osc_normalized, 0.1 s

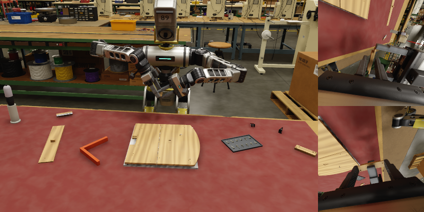R 460 -2 143, 0 50 -87, -100 0 0, 72. L 459 10 134, 0 -87 -50, 0 -50 87, 21. Base. Camera 1665 130 628, -90 -10 -42, -11 99 0

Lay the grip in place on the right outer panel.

[0.000, 0.000, 0.000, 0.000, 0.000, 0.000, -0.13, 0.004, 0.026, 0.019, 0.000, 0.000, 0.000, 0.61, 0.000, 0.000, 0.000]
